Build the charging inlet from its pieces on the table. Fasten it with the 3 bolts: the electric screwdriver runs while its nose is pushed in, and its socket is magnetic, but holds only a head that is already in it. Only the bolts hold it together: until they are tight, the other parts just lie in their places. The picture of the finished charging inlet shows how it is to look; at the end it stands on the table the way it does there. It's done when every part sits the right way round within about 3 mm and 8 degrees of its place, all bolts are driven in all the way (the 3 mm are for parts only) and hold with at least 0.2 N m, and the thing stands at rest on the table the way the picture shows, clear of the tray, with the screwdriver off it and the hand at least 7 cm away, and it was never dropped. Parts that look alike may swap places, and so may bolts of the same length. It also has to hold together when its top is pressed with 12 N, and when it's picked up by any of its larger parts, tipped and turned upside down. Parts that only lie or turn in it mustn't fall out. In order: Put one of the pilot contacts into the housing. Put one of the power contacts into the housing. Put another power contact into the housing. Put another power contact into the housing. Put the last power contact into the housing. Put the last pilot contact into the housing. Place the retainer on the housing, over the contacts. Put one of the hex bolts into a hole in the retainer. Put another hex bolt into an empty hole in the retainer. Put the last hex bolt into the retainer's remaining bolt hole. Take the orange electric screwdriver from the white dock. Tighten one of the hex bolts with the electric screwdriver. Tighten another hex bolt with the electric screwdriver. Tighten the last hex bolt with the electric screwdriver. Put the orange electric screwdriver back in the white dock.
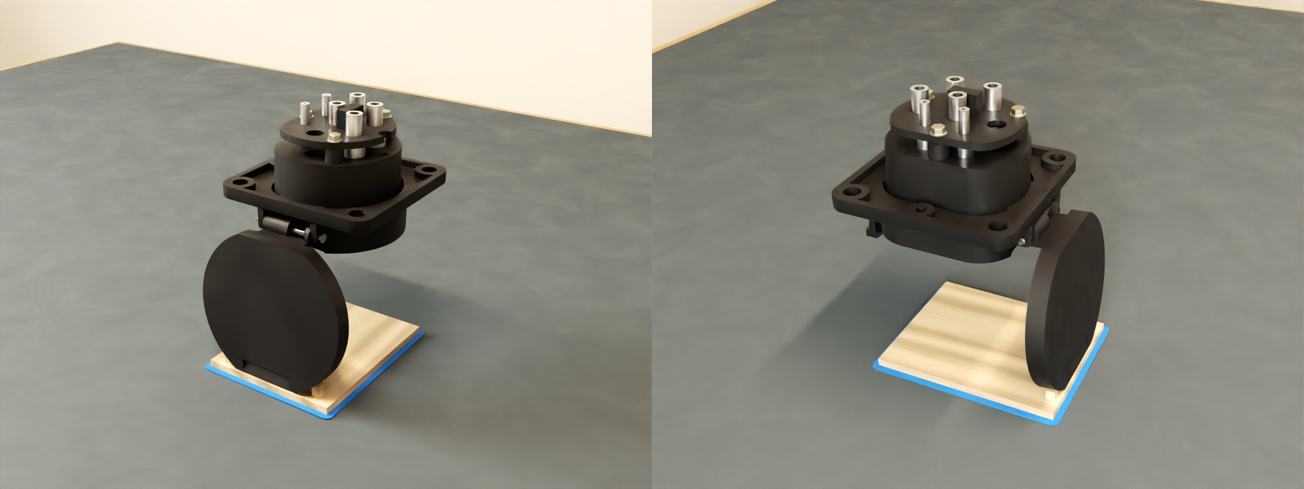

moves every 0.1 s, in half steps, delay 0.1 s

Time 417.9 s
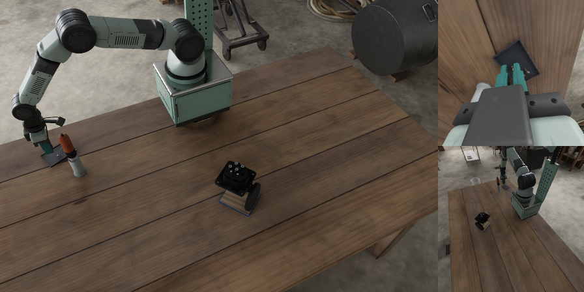C551 R345766462500600500461500592013e398650483

R500500500
hold
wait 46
R502500500502500498500
R502500500502500494506
R504502502504500488500
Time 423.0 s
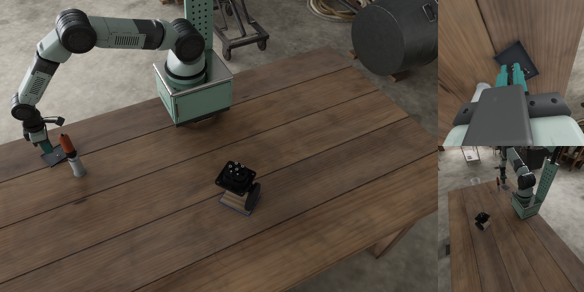C551 R345766462501600501461500592013e398651482

R506502504508500484500
R510504502510502478500
R510502502512502472500
R510504506512502468500
R510502504512502468504
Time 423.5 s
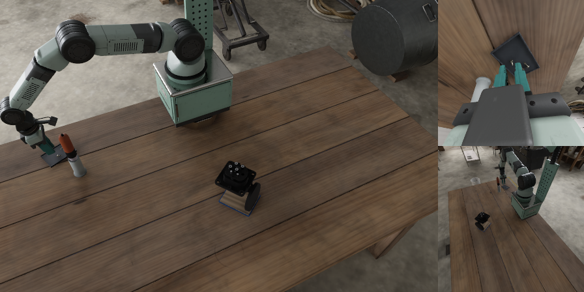C551 R347767462520598509462500592019e396659482

R510502504512502472500
R510500502510502478500
R508500502506502484500
R504500502504500490500
hold
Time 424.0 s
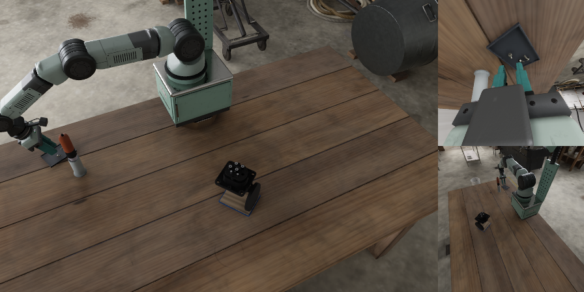C551 R349767463540590516463500593023e392676482

R500500500500500498500
hold
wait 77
R500502500500500500503
R502508502
R506518502500500500491
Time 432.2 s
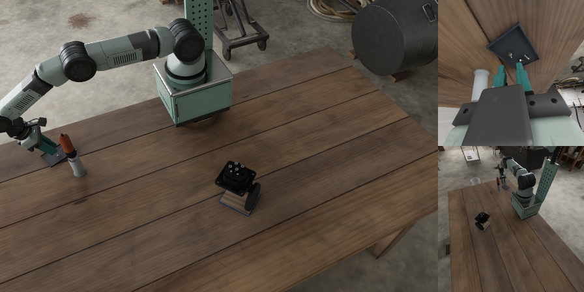C551 R349767463541590516463500593023e392678482

R510530504500498500500
R512536506500498500487
R510534504
R506528502
R502520500
